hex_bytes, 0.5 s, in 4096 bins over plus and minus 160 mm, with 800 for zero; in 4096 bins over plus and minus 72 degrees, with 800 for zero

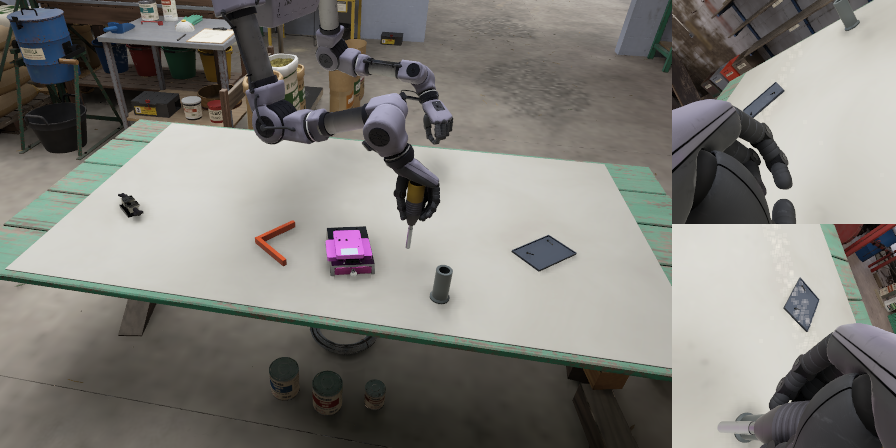R 183 620 921, -5 95 -30, 91 17 38, 24, tips 14 25 124, 22 64 125, 5 64 125, -12 59 122, -31 59 109. L 333 706 1462, 7 98 -16, -39 18 90, 0, tips 15 -35 108, 22 -58 109, 5 -43 74, -11 -40 66, -27 -38 59. Base. Camera 827, 1 58 82, 100 -1 0

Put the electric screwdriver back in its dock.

47DA4F86A800800800E868008008008007FF80C800800800800800800800800800800800800800800800FEE800800800800800800800800800800800800800800800800800800
